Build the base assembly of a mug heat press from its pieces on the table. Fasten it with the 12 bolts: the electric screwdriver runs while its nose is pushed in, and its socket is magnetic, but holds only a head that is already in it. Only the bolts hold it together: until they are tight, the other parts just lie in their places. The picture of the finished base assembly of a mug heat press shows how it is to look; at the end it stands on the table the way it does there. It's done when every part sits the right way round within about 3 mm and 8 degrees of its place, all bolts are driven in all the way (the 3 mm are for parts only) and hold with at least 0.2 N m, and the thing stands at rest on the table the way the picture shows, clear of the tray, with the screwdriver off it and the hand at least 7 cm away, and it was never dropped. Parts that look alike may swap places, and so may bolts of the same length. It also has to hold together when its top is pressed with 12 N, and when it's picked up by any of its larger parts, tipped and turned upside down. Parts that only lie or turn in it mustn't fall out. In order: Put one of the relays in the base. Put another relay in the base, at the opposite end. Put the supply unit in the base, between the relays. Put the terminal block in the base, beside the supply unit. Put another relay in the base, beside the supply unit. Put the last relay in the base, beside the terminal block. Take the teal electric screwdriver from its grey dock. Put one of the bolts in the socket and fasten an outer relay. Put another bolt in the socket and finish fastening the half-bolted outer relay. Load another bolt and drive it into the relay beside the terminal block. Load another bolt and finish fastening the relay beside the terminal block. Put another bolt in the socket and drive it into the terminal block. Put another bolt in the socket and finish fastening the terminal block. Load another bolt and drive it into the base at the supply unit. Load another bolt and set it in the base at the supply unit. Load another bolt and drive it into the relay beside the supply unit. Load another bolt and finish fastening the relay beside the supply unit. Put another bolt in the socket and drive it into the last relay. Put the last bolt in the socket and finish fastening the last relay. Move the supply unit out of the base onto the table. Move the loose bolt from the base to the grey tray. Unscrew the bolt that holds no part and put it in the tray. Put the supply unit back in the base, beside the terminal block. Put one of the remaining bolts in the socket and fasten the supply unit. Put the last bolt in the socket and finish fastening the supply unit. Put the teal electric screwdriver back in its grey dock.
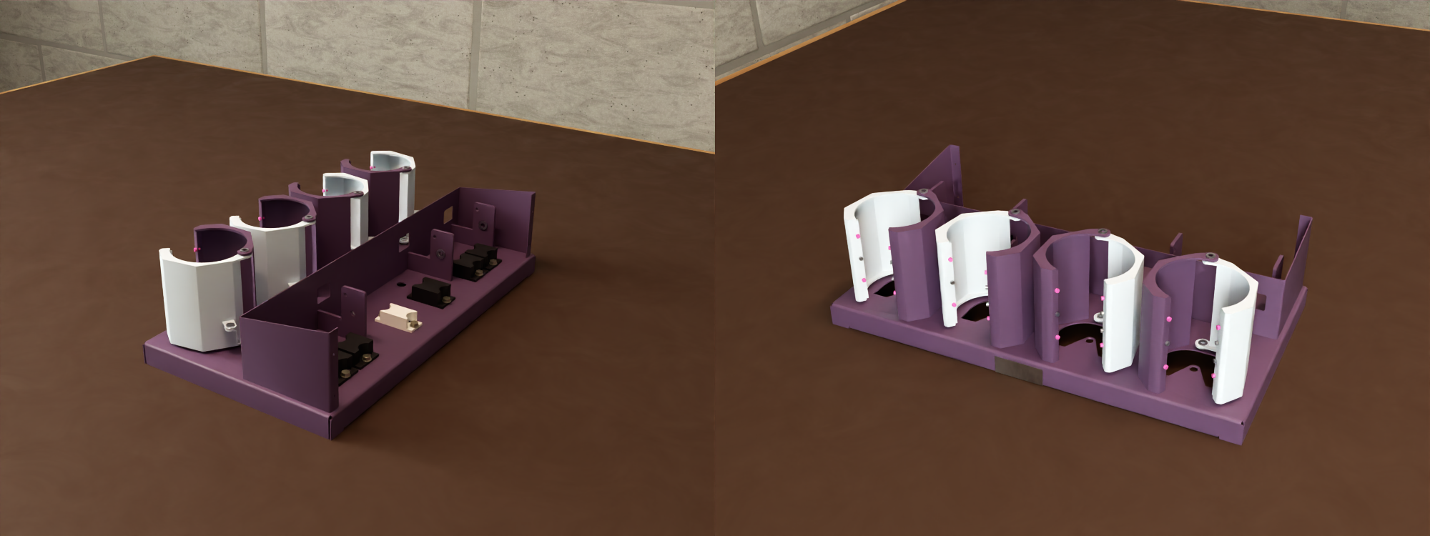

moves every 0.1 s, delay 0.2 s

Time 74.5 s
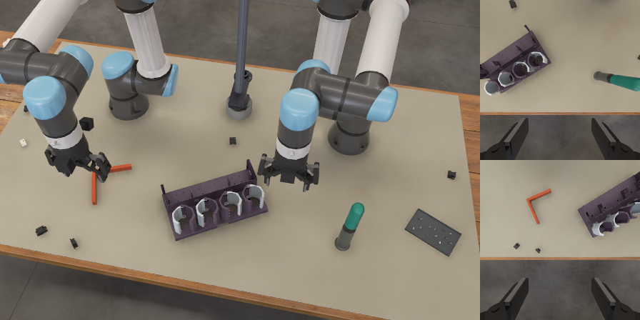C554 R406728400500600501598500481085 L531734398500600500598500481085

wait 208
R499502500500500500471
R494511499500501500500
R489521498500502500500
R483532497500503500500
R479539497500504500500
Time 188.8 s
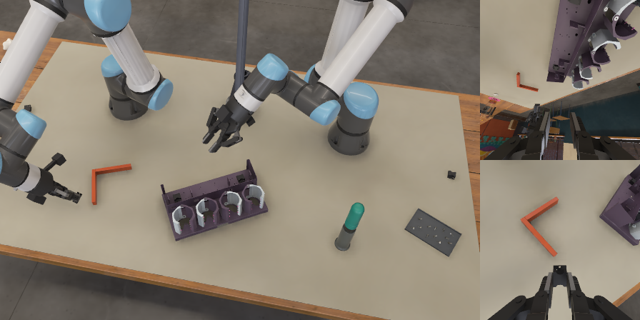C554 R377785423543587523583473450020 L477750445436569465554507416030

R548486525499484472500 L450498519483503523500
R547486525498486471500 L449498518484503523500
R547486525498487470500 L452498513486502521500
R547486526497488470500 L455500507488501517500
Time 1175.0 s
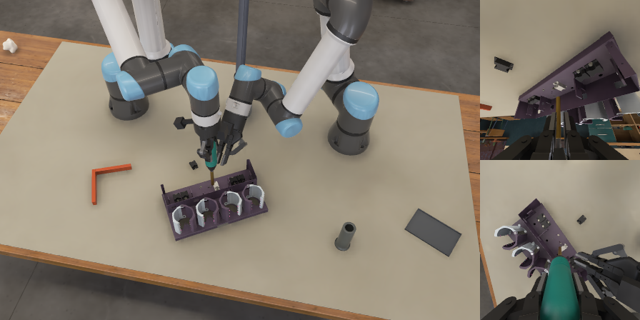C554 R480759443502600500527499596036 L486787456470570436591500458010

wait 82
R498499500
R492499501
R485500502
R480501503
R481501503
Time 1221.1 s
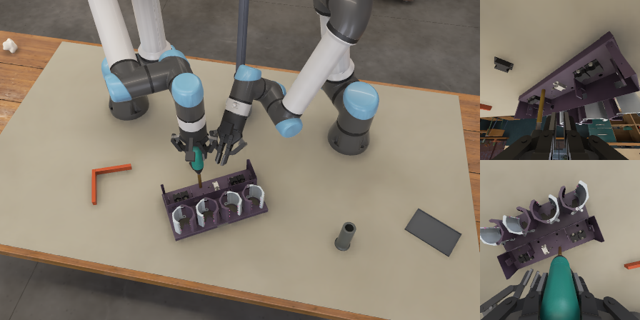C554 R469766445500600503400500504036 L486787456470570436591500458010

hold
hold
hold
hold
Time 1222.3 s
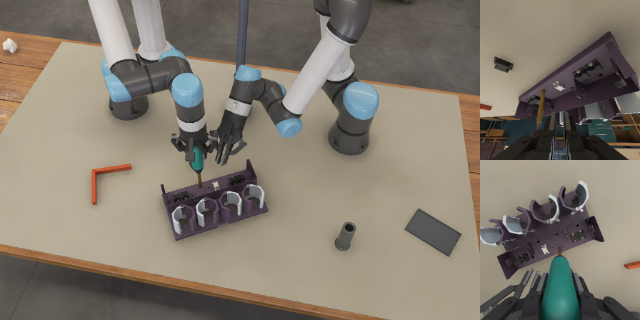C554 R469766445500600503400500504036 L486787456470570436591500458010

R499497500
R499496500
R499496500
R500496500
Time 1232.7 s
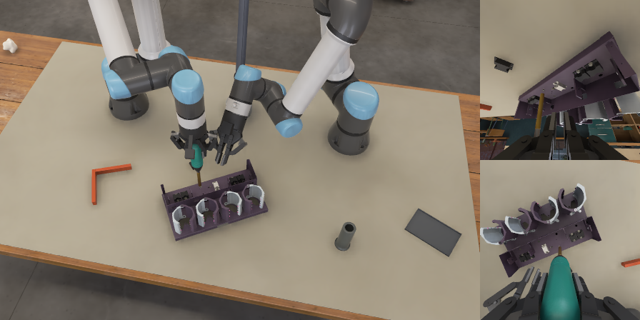C554 R469763445499600503400499506036 L486787456470570436591500458010

R501500500500544500500
R501499500500548500500
R501499500500551500500
R501499499500550500500
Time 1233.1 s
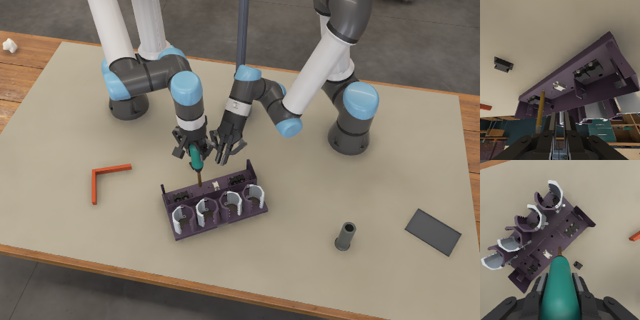C554 R469764445501600503414500551036 L486787456470570436591500458010

R501499499500550500500
R501499499500550500500
R500499499500550500500
R500499499500551500500
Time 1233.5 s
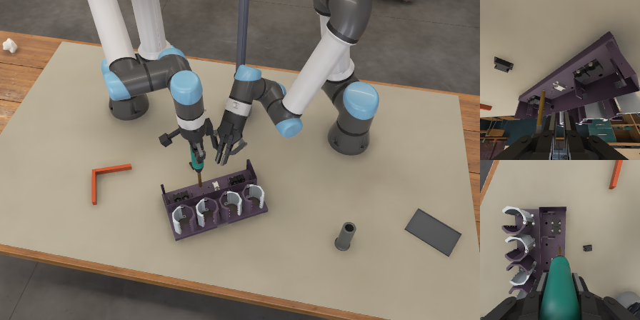C554 R469764445502600501473499596036 L486787456470570436591500458010

R500498498500551500500
R500498498500550500500
R499499499500550500500
R499499499500551500500
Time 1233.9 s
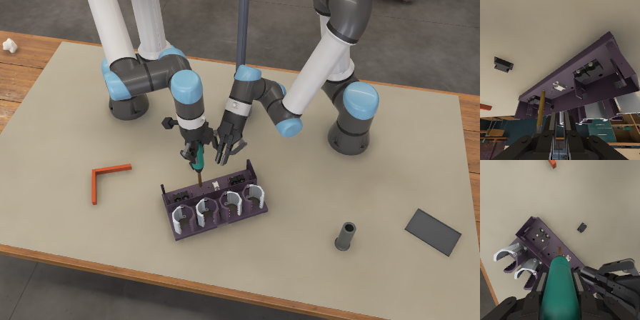C554 R469764444502600500548499588036 L486787456470570436591500458010

R499499499500551500500
R499499500500550500500
R499499500500550500500
R499498500500550500500
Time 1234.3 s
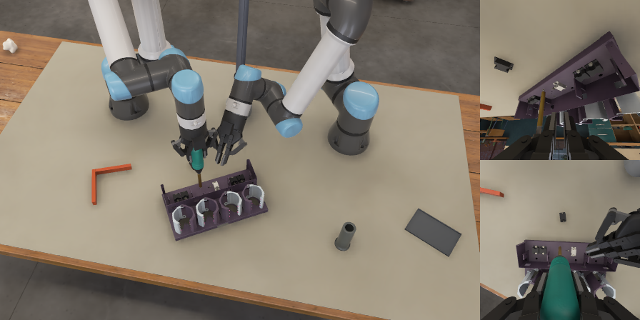C554 R469764444500600499595500530036 L486787456470570436591500458010

R498498500500551500500
R499499500500550500500
R499499501500550499500
R499499501500550500500
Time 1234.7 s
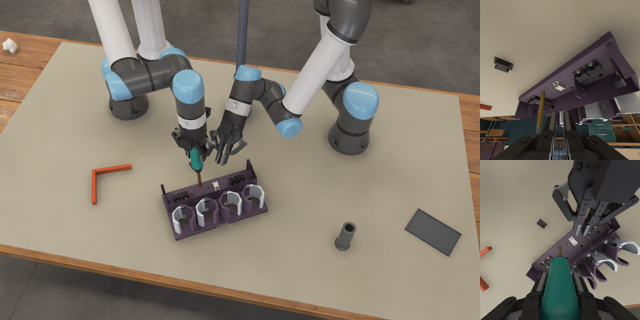C554 R469764444499600499589500455036 L486787456470570436591500458010

R499499501500550500500
R499499501500551500500
R500499502500551500500
R500499502500551500500
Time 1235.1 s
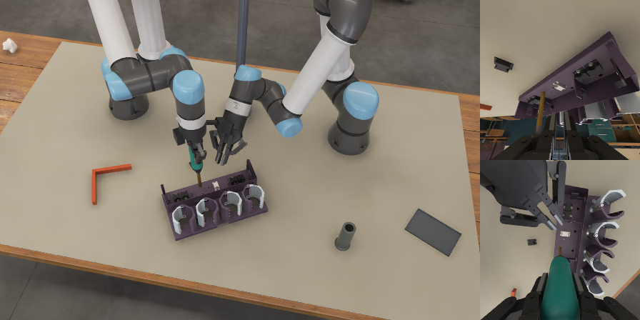C554 R468764444498600500535501406036 L486787456470570436591500458010

R500499501500546500500
R500499501500536500500
R500499500500523500500
R500499500500511500500
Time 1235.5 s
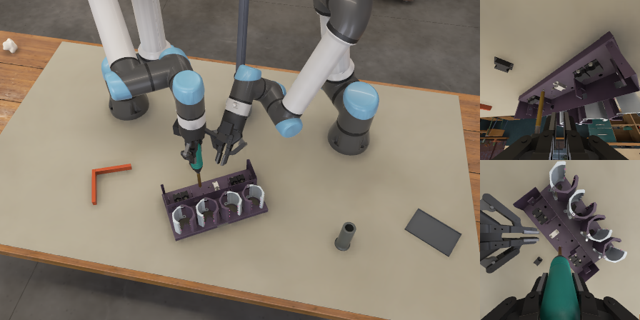C554 R468764445498600501461500408036 L486787456470570436591500458010

hold
hold
hold
hold
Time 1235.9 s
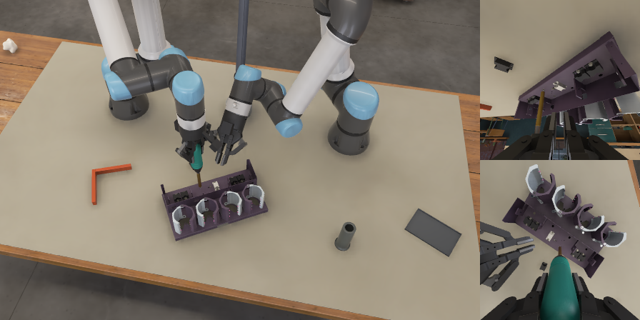C554 R468764445498600502442500418036 L486787456470570436591500458010

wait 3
R501499500
R501500500500501500500
R501501500
R500501500
R500501500
hold
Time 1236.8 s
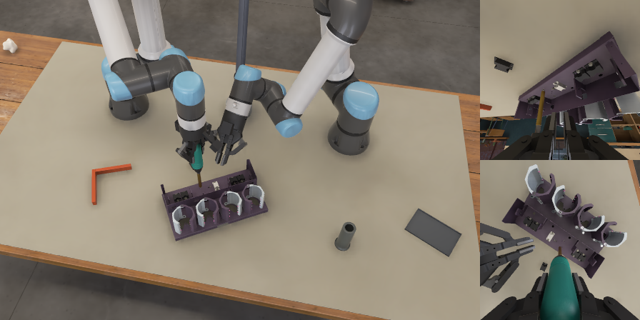C554 R468765445498600502442500419036 L486787456470570436591500458010

R500500500
R500500500
hold
R500500500
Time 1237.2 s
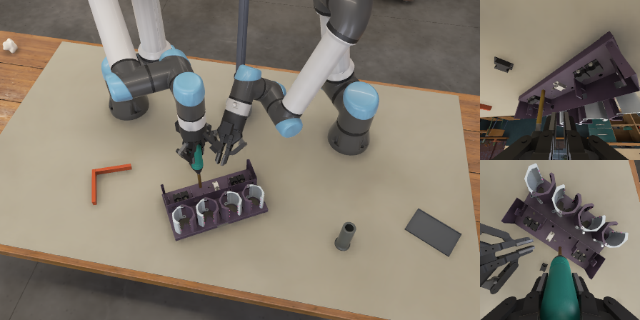C554 R468765445498600502442501419036 L486787456470570436591500458010

hold
hold
hold
hold
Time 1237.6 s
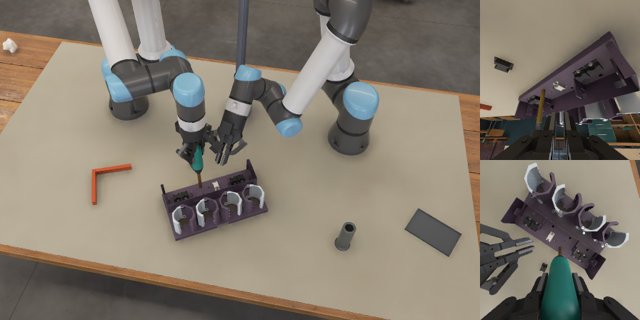C554 R468766445498600502442501419036 L486787456470570436591500458010

hold
hold
hold
hold
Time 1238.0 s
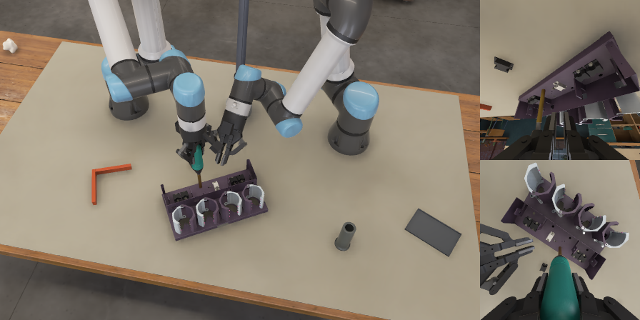C554 R468766445498600502442501419036 L486787456470570436591500458010

hold
hold
hold
hold
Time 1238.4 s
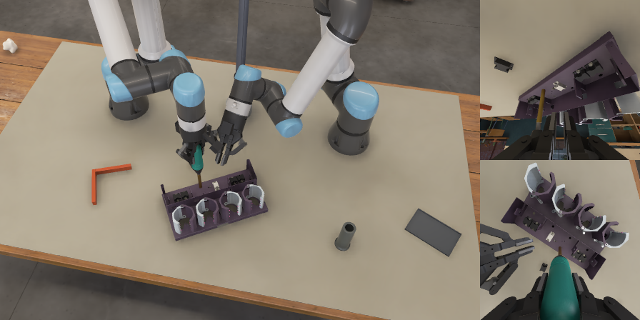C554 R468766445498600502442501419036 L486787456470570436591500458010

hold
hold
hold
hold
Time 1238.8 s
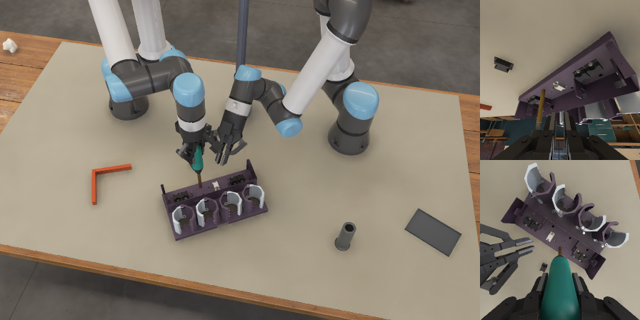C554 R468766445498600502442501419036 L486787456470570436591500458010

hold
hold
hold
hold
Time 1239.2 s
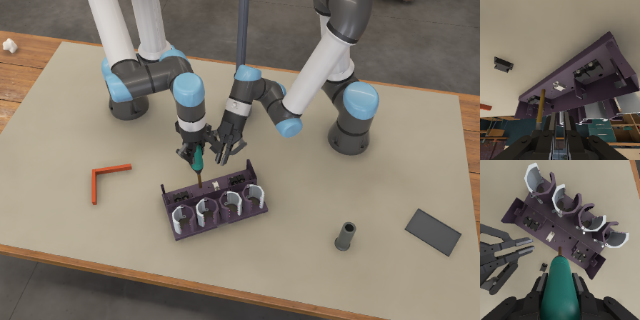C554 R468766445498600502442501419036 L486787456470570436591500458010

hold
hold
hold
hold
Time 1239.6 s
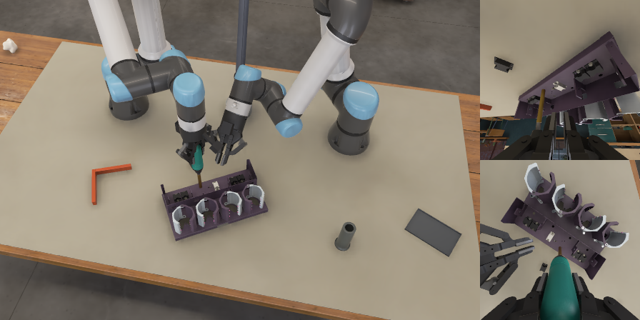C554 R468766445498600502442501419036 L486787456470570436591500458010

hold
hold
hold
hold
